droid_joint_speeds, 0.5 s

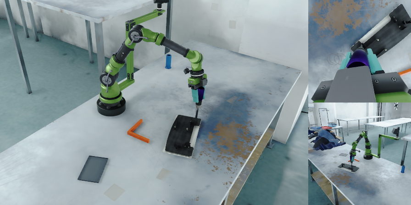R joints -23 26 -2 84 -26 68 17, 482 155 186, 23 -5 -97, -20 -98 0, 41. Camera 996 -1009 1005, -47 68 -56, 81 58 3

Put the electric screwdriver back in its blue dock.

[-0.01, -0.03, 0.00, -0.03, -0.02, 0.06, -0.02, 0.66]
